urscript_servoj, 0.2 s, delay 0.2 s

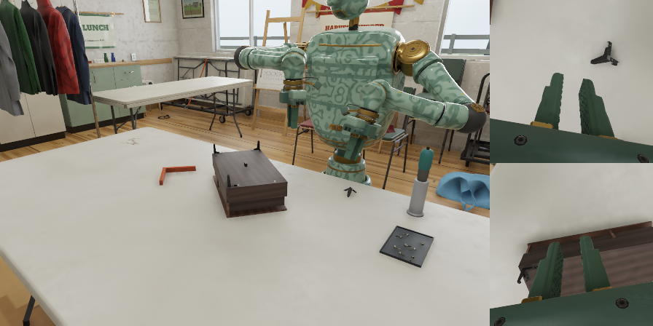R joints 99 17 -90 98 122 -105 147, 463 -19 223, 4 4 -100, 55 83 5, 20. L joints 47 49 -50 128 88 -112 -18, 434 192 144, 29 -14 -94, -85 42 -33, 19. Torso joints 311. Base. Camera 1416 585 515, -70 -61 -36, -65 76 -1
servoj([1.7203, 0.3017, -1.5784, 1.7029, 2.1279, -1.8389, 2.5655]) # right
rq_move(208) # right
servoj([0.8231, 0.8530, -0.8650, 2.2416, 1.5438, -1.9461, -0.3137]) # left
rq_move(212) # left
set_torso([0.311])
set_base([0.000, 0.000, 0.0000])

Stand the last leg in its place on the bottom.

servoj([0.6138, 0.8661, -0.9053, 2.2651, 1.2645, -1.7785, -0.3917]) # left
